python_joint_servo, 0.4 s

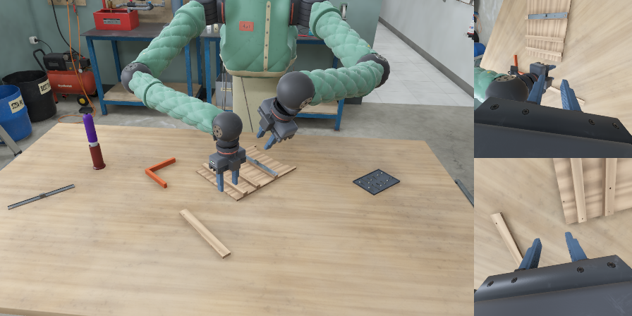R joints 69 23 -77 79 -109 91 8, 885 -41 92, -2 -1 -100, -71 71 1, 47. L joints 76 22 -66 65 100 -105 -5, 917 71 278, -38 -32 -87, 67 55 -50, 31. Torso joints 707. Base. Camera 1798 81 760, -85 -9 -53, -10 99 0
right.servo_j([1.206, 0.402, -1.350, 1.375, -1.909, 1.580, 0.148])
right.gripper.move(0.047)
left.servo_j([1.327, 0.386, -1.148, 1.132, 1.744, -1.826, -0.092])
left.gripper.move(0.031)
torso.move(0.707)
base.move(0.000, 0.000, 0.000)

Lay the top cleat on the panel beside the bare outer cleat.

right.servo_j([1.245, 0.329, -1.345, 1.074, -1.896, 1.523, -0.052])
left.servo_j([1.326, 0.388, -1.147, 1.136, 1.743, -1.826, -0.090])
